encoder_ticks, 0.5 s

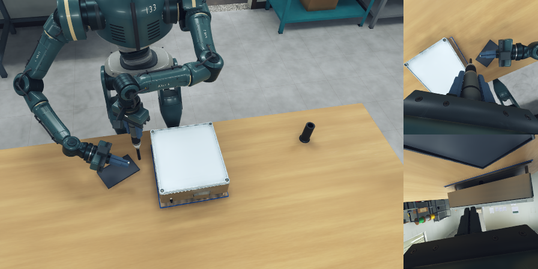R joints 20 43 -48 87 125 -37 85, 457 -107 866, 32 89 -33, -95 32 -5, 2. L joints 83 2 -75 75 79 -102 29, 473 -53 1070, 1 0 -100, -67 -74 -1, 30. Torso joints 478. Base. Camera 1211 -20 1978, -60 16 -79, 21 98 4
2270,2536,1505,3037,3471,1632,3010,2,2992,2069,1189,2903,2949,888,2382,30,478,0,0,2048

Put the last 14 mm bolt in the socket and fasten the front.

2204,2435,1622,2944,3603,1521,2856,0,2990,1998,1178,2821,2932,910,2322,0,478,0,0,2048
